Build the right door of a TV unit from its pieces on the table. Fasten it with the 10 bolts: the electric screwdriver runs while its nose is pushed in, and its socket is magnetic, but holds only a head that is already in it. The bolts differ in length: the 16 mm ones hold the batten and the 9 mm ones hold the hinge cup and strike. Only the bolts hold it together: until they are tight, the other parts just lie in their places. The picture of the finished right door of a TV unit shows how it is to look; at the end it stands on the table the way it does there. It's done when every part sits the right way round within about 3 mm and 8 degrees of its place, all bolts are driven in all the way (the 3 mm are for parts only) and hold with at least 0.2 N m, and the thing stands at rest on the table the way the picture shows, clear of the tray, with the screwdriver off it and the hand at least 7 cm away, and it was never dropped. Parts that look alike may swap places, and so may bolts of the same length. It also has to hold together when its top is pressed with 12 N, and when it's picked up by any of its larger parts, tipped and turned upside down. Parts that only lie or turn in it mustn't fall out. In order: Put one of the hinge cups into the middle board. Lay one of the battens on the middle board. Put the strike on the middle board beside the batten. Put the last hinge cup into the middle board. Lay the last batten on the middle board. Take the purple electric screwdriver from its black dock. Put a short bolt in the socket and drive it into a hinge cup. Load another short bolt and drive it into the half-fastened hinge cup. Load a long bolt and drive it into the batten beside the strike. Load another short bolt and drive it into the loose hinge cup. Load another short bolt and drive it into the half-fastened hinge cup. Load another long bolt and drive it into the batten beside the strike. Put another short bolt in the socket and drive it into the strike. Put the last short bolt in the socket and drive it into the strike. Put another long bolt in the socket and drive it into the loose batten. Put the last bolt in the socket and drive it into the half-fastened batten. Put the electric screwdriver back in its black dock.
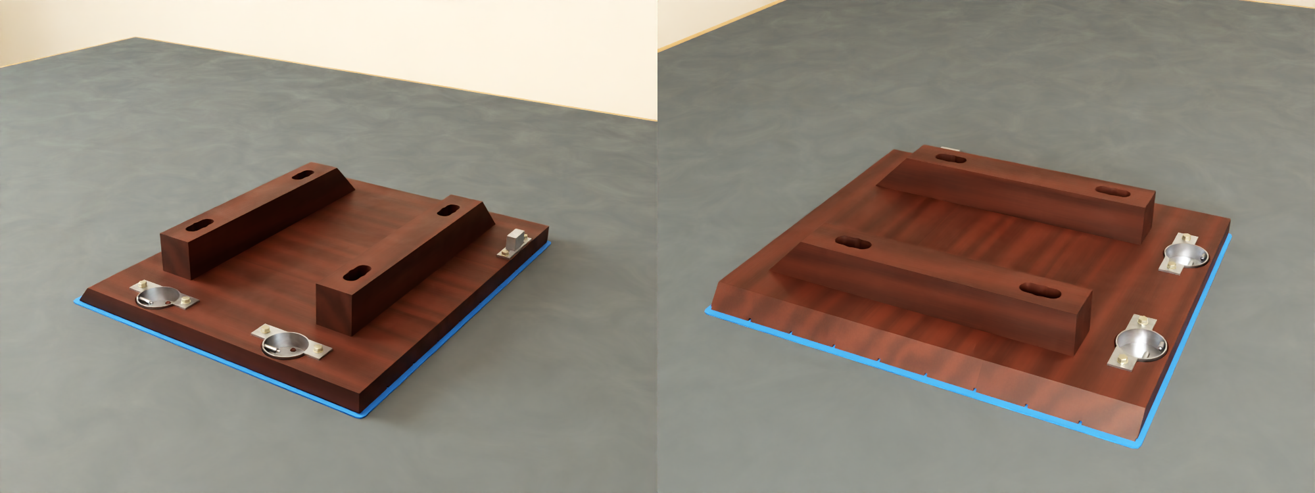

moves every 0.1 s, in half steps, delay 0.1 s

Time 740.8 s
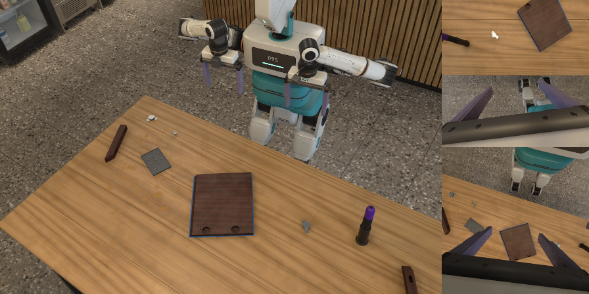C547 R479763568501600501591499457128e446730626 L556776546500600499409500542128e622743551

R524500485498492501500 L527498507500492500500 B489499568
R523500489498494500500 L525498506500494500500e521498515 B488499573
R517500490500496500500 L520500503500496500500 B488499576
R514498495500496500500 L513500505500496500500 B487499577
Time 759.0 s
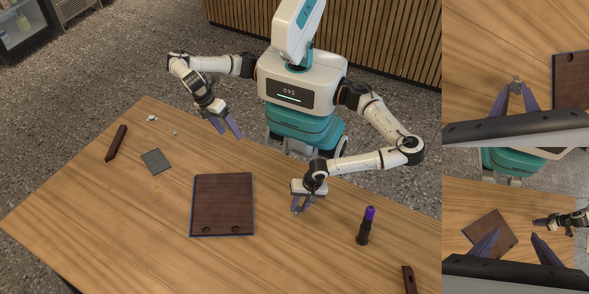C547 R481781523544589491564461433088e430748596 L538851486472596506404472502032e630772482

R492558515502516451500 L443462564499524553500e546516521
R494556517504514451500 L443462564497524555500
R494556517506514450500e489562555 L445460565495522554500
R494558517506512450500 L446458563493520554500e519524513
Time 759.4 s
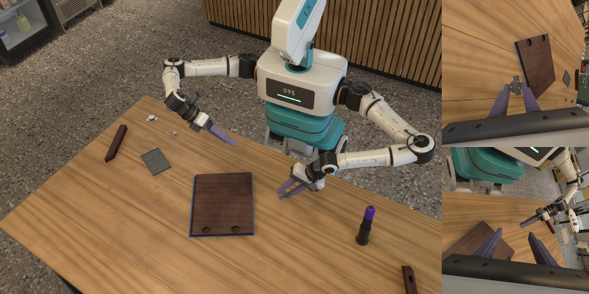C547 R479794526573567484536443426073e423766609 L525843500438578513425437520032e640776487

R492558517508512450500 L444454562491518555500
R491556518508510450500 L444454561489516555500
R494556517508506450500 L449456560487514552500
R494550515509504455500 L453458559488510551500
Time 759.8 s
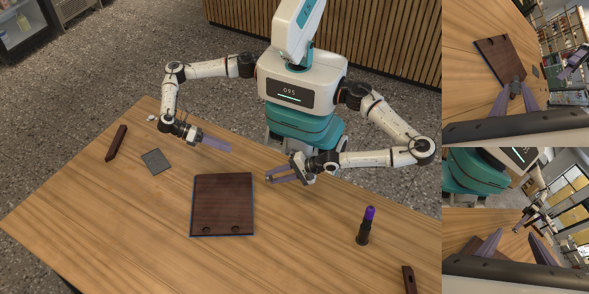C547 R477808530593531479502440420073e423781618 L511832515412544519465414536032e642786489

R492542515507504461500 L461464552490508543500
R490536516507502465500 L467468543491504537500
R497532514508500469500 L464474539492502533500
R517526506507500473500 L448484535493502527500
